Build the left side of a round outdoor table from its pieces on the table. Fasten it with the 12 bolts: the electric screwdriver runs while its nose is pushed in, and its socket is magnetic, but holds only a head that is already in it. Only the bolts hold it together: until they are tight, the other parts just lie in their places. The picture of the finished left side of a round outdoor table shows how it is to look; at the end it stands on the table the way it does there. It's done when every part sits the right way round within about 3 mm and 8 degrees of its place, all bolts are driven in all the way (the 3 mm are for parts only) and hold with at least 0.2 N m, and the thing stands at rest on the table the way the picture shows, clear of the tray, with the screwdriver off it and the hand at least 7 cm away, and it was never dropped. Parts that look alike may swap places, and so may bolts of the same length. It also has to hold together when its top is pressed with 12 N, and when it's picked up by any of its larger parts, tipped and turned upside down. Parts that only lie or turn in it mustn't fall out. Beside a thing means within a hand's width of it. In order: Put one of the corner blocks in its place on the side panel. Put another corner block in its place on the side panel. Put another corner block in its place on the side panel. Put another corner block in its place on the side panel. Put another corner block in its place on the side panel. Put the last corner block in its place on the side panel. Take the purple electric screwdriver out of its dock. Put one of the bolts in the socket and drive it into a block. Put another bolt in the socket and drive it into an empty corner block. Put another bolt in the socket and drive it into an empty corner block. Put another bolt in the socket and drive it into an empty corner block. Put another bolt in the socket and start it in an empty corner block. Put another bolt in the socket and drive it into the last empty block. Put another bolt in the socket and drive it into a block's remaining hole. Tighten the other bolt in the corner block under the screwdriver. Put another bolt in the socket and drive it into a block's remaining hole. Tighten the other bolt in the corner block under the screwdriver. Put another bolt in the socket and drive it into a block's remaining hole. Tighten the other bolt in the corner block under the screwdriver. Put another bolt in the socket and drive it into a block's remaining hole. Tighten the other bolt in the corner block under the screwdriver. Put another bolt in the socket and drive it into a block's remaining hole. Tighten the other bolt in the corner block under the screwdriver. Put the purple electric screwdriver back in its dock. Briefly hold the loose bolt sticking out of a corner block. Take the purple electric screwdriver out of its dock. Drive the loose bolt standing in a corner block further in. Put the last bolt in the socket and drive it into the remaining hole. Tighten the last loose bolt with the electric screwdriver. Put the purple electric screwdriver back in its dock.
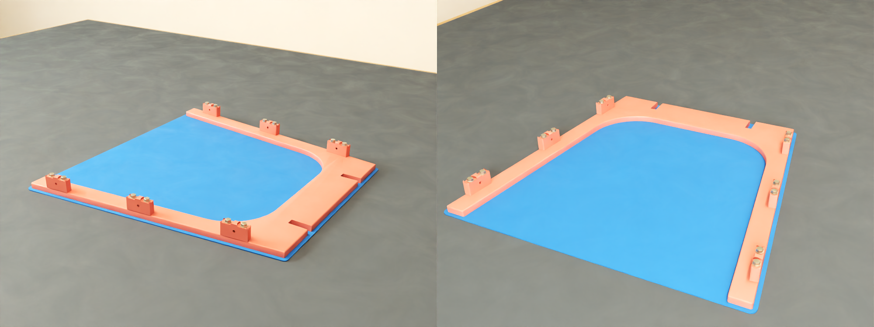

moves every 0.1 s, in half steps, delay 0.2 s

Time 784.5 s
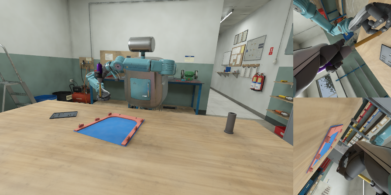C513 R423561467484519403599500484000t518540606i519552607m507545563e368535576 L410521465411537473527496404000t566404579i521470575m505473562e529502451

Rt500504498
hold
hold
hold
hold
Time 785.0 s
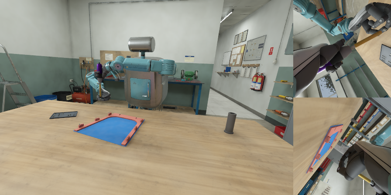C513 R423561467484519403599500484000t517540606i519553608m507545563e368535576 L410521465411537473527496404000t566404579i521470575m505473562e529502451

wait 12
L506500499
L508502499
L506504499
L503506501e502498499
L500506500
L500504500
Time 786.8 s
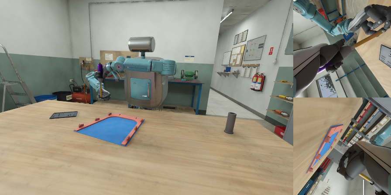C513 R423561467484519403599500484000t517540606i519553608m507545563e368536576 L412522465411537473527496404000t566404579i521470575m505473562e530502451

L500502500
L500502500
L500502500
hold
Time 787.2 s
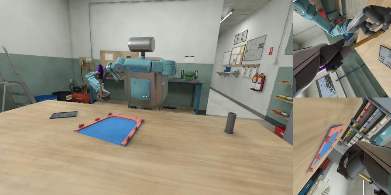C513 R423561467484519403599500484000t517540606i519553608m507545563e368535576 L411523465411537473527496404000t566404579i521470575m505473562e530503451

L499500503
hold
Rt501504498
hold
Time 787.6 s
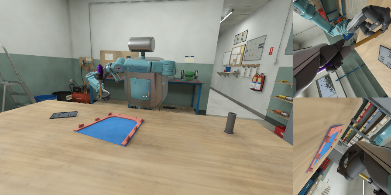C513 R423561467484519403599500484000t517540606i519553608m507545563e368535576 L411524465411537473527496404000t566404579i521470575m505473562e530503451

L500500500
L498500501
hold
L499500503
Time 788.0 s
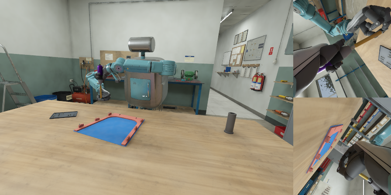C513 R423561467484519403599500484000t517540606i519553608m507545563e368536576 L411524465411537473527496404000t566404579i521470575m505473562e530503451

hold
hold
L500500500
hold
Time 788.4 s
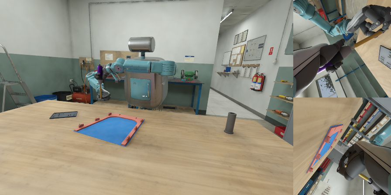C513 R423561467484519403599500484000t517540606i519553608m507545563e368536576 L411524465411537473527496404000t566404579i521470575m505473562e530503451

L500500500
L499500503
L499502503
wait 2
R500498500 L500500500
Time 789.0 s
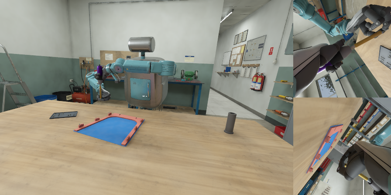C513 R423562467484519403599500484000t518540606i519553607m507545563e368536576 L410525466411537473527496404000t566404579i521470575m505473562e529503451

hold
hold
hold
hold
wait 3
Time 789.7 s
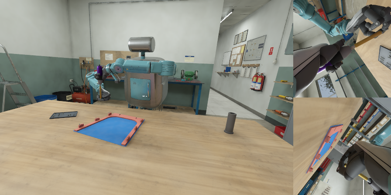C513 R423561467484519403599500484000t518540606i519552607m507545563e368535576 L410525466411537473527496404000t566404579i521470575m505473562e529503451

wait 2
L502498499
L502496499
hold
L499496498
L499496498
hold
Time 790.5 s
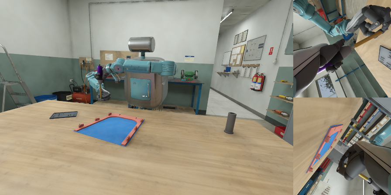C513 R423561467484519403599500484000t518540606i519552607m507545563e368535576 L411524465411537473527496404000t566404579i521470575m505473562e529503451

hold
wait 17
R500502500t500502499i501497498
Rt500499500i500499500
Ri500501500
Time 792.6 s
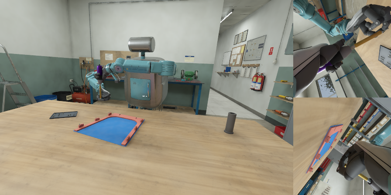C513 R423562467484519403599500484000t518540606i519553607m507545563e368536576 L410524465411537473527496404000t566404579i521470575m505473562e529503451

Rt500498500i499502500
Rt500497500i500503500
Rt500493500i499508500m500499504
Rm500499505
